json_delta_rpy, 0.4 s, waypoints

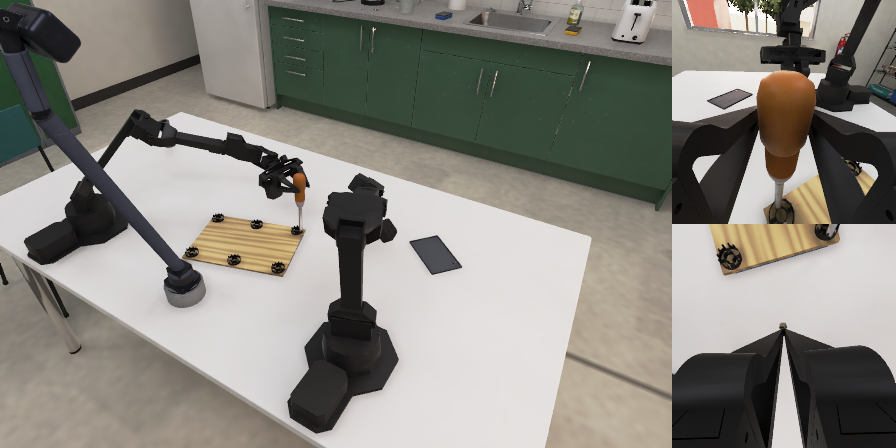R 297 -295 874, -3 43 -90, 100 8 0, 2. L 365 -130 938, -22 -96 -15, -98 22 2, 37. Camera -491 -757 1633, 68 40 -62, 52 -86 0

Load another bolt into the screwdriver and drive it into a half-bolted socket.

{"right": {"position": {"x": -0.2, "y": 0.2, "z": -0.6}, "rotation": {"roll": -0.1, "pitch": 0.1, "yaw": 0.5}, "grip": 0.00}, "left": {"position": {"x": -16.2, "y": -4.9, "z": 24.2}, "rotation": {"roll": 0.1, "pitch": -0.2, "yaw": 0.0}, "grip": 0.49}}
